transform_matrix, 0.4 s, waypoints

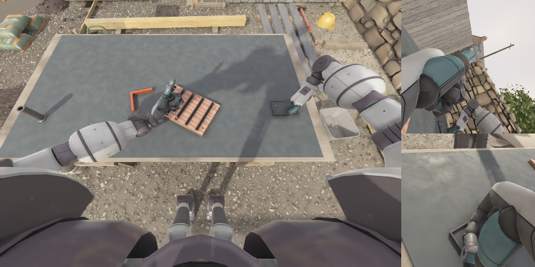R 563 -535 1, -13 -12 -98, -58 81 -3, 0, tips 24 49 132, 28 65 135, 9 56 78. L 481 61 212, -20 -93 30, -98 18 -8, 0, tips 85 -118 98, 31 -45 82, 7 -42 72. Base. Head 0 68. Camera 128 0 725, 38 0 -93, 0 -100 0
right matrix: -0.804 -0.581 -0.125 0.563 -0.568 0.813 -0.125 -0.535 0.174 -0.029 -0.984 0.001; gripper: 0.000; thumb: 0.024 0.049 0.132; index: 0.028 0.065 0.135; middle: 0.009 0.056 0.078
left matrix: -0.021 -0.980 -0.200 0.481 0.308 0.183 -0.934 0.061 0.951 -0.081 0.297 0.212; gripper: 0.000; thumb: 0.085 -0.118 0.098; index: 0.031 -0.045 0.082; middle: 0.007 -0.042 0.072
base: 0.000 0.000 0.000
head: 0.002 1.185

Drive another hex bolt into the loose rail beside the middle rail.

right matrix: -0.804 -0.581 -0.126 0.563 -0.568 0.813 -0.124 -0.535 0.175 -0.028 -0.984 0.004; thumb: 0.024 0.052 0.132; index: 0.028 0.063 0.134
left matrix: -0.036 -0.987 -0.155 0.487 0.320 0.135 -0.938 0.063 0.947 -0.084 0.311 0.215; thumb: 0.083 -0.118 0.098; index: 0.032 -0.046 0.077; middle: 0.007 -0.046 0.070
